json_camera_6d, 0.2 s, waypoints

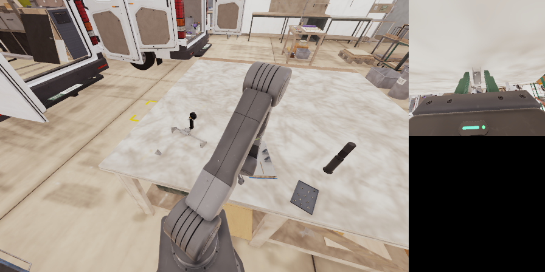R 71 165 870, -51 14 85, -72 47 -51, 34. Base. Camera 735, 0 -73 -68
{"arm": {"position": [0.071, 0.165, 0.870], "rotation": [0.473, 0.870, 0.140, -0.719, 0.473, -0.510], "gripper": 0.034}, "base": [0.000, 0.000, 0.000]}

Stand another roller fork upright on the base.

{"arm": {"position": [0.071, 0.164, 0.869], "rotation": [0.479, 0.867, 0.136, -0.719, 0.476, -0.506], "gripper": 0.000}, "base": [0.000, 0.000, 0.000]}
